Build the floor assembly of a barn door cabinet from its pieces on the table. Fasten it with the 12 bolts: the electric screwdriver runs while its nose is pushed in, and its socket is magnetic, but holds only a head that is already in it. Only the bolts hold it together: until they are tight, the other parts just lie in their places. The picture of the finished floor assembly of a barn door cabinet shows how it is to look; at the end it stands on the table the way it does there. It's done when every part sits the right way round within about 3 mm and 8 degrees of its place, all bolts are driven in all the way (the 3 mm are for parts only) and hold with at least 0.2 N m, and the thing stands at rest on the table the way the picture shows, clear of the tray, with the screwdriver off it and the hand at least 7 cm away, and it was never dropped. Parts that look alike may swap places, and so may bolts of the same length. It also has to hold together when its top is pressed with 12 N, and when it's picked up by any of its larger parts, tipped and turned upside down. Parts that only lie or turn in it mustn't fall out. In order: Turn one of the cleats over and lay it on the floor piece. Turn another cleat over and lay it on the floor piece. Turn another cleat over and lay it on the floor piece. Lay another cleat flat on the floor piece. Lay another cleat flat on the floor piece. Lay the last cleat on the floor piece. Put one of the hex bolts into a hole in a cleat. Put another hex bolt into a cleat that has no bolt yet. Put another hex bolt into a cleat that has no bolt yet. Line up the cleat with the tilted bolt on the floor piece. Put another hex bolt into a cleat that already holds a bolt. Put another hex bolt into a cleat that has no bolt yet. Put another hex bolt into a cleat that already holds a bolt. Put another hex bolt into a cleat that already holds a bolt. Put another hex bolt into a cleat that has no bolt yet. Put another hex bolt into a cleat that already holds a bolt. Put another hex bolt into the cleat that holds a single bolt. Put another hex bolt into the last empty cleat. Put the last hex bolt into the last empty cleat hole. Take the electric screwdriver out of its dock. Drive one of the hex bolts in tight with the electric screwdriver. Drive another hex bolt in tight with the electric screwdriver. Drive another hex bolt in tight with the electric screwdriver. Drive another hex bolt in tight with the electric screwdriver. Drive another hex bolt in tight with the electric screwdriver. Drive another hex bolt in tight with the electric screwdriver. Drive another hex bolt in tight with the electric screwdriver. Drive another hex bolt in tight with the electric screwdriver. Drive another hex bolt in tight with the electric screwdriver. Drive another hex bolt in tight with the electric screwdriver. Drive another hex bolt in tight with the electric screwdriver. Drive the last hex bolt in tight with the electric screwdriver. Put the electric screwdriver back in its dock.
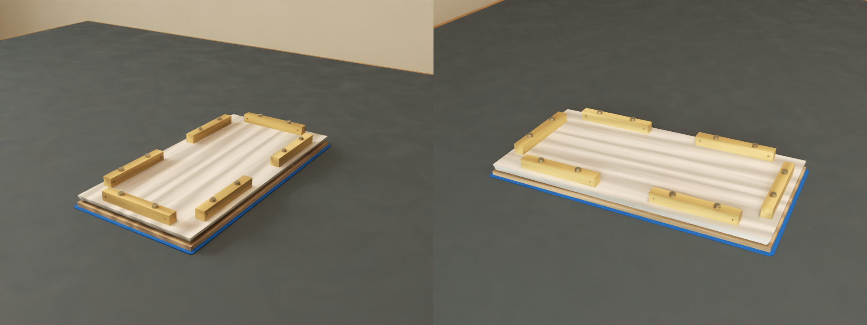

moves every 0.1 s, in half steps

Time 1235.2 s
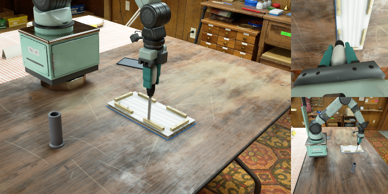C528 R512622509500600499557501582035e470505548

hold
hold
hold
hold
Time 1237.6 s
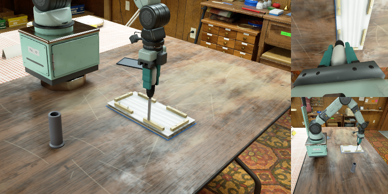C528 R512622509500600499557501582035e470505547

hold
hold
hold
hold
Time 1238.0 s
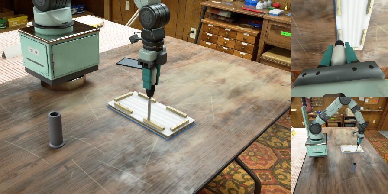C528 R512622509500600499557501582035e470505547

hold
hold
hold
hold
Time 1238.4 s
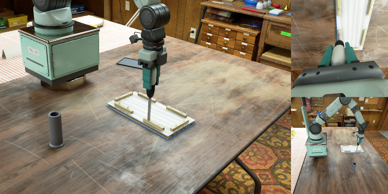C528 R512622509500600499556501583035e470505547

hold
hold
hold
hold
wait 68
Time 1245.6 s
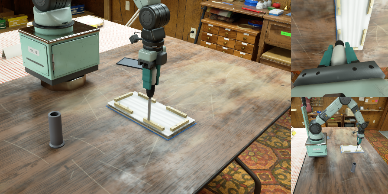C528 R512622509500600499557501582035e470505547

hold
hold
hold
hold
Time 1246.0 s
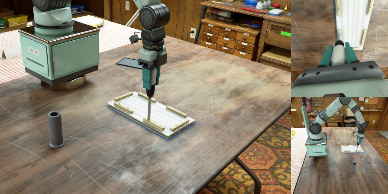C528 R512622509500600499557501582035e470505547

hold
hold
hold
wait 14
R498506502
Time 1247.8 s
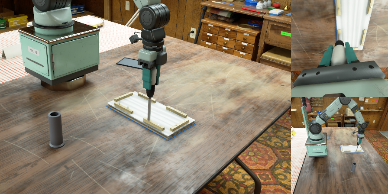C528 R512622509500600499557501582035e470505547

R500496502
R500486502
R499476504
R492468512
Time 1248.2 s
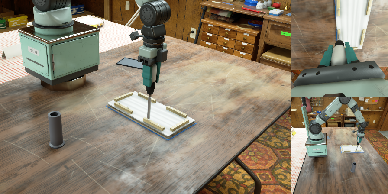C528 R512619509500600499557501582035e469504548

R474474525
R457486541
R445494552
R445498552
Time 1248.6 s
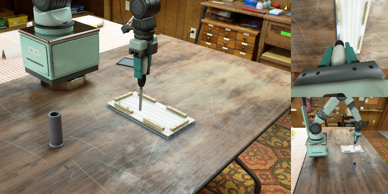C528 R502617518500600499557501582035e464497553

R450500547
R463502538
R475504529
R483504520
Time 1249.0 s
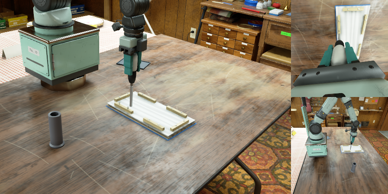C528 R495618525499600499557501582035e460493557

R494500509
R498498502502500500500
hold
hold
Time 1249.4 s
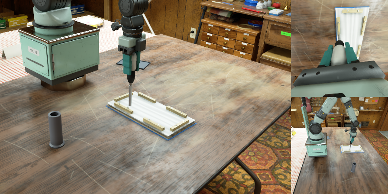C528 R495618526500600500557500582035e459492557

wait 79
R498500502
R493502505
R489504506
R493504504
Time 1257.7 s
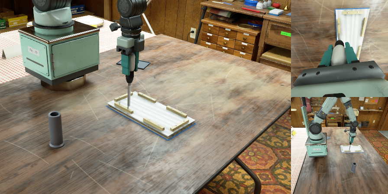C528 R493618527500600500557500582035e459492557

R496502501
R496502501
hold
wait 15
R500500500
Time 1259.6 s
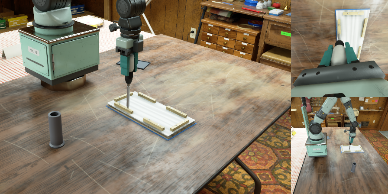C528 R493619527500600500557500582035e459492556

R500502500
R500502500
R500502500
hold
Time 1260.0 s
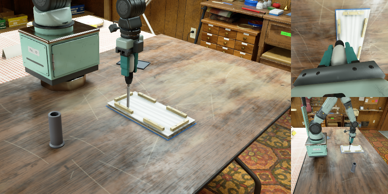C528 R493619527500600500557500582035e459493556

R498504500
R498506500
R496506501
R496508501
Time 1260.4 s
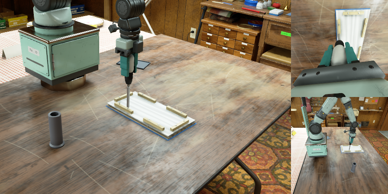C528 R493620527500600500557500582035e459493556

hold
R498508502
hold
hold
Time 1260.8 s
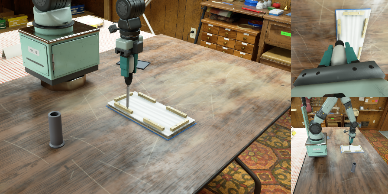C528 R493620527500600500557500582035e460493556

hold
hold
hold
hold
